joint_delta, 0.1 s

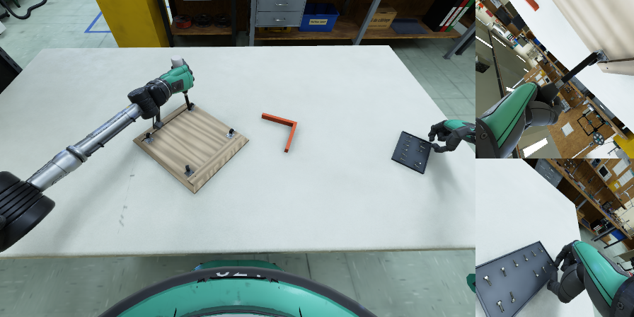R joints 31 57 -19 45 83 -38 -32, 516 -642 26, 8 -1 -100, 98 -16 8, 2, tips 18 35 107, 18 59 108, 6 43 74, -10 40 66, -22 39 60. L joints 45 34 -49 72 -19 -5 -25, 727 197 159, 96 27 -6, -25 96 15, 0, tips 35 -63 103, 20 -37 69, 5 -36 69, -9 -31 65, -21 -30 63. Torso joints 281. Base. Head 0 52. Camera 112 0 562, 54 0 -84, 0 -100 0

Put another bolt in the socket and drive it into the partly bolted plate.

R500500500500500500499499t500500500i500500500m500500500r500500500l500500500 L502500496500502498501500t500498500i502492486m501493488r499490489l500491486 B500500500 E500500
